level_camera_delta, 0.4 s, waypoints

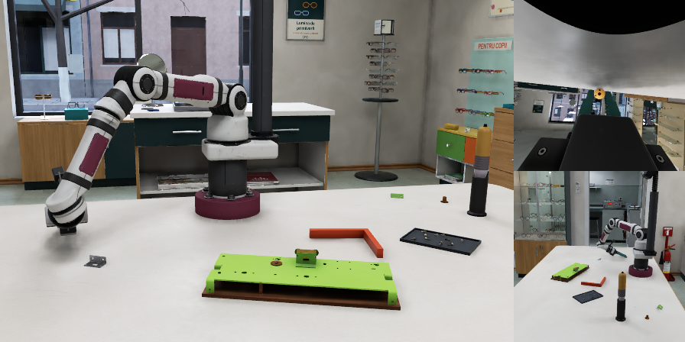R -431 366 1157, -32 42 85, -93 2 -36, 20. Camera 385, 0 20 98, 100 -1 0

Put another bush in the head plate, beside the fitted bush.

R507481490500500500480
